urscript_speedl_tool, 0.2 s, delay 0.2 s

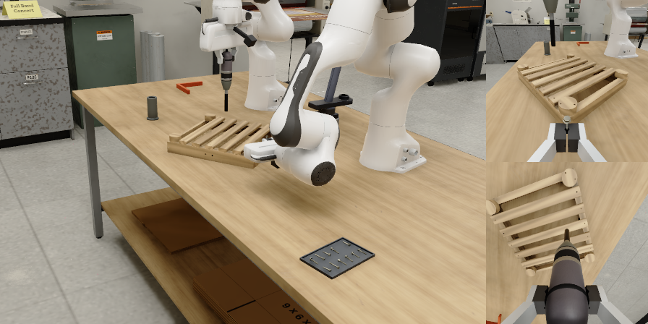R -41 336 1629, 0 100 1, -66 1 -75, 35. L 87 536 1445, -43 5 90, 90 -1 44, 2. Camera 658, 1 38 92, 100 -3 0

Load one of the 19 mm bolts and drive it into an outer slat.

speedl(in_tool([0.220, 0.060, -0.028, 0.00, 0.02, -0.36]), a=5) # right
rq_move(255) # right
speedl(in_tool([0.000, 0.003, 0.015, 0.00, 0.03, -0.01]), a=5) # left
rq_move(255) # left
